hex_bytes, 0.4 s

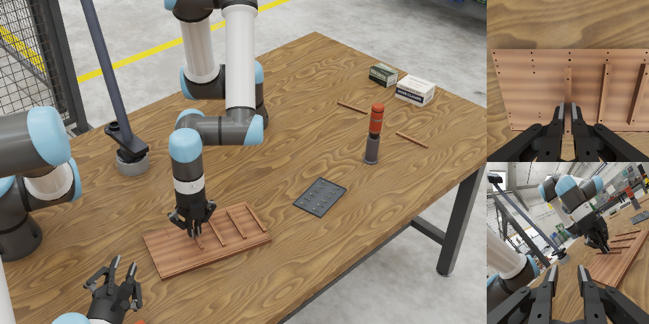R -293 980 843, 14 -7 99, 81 58 -8, 30. L -156 1078 1062, 0 100 -2, 91 1 42, 8. Camera 1140, -2 63 78, 100 2 0

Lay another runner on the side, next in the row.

7FE7FC7FB800800800A5180B81688C7F4820800FFF
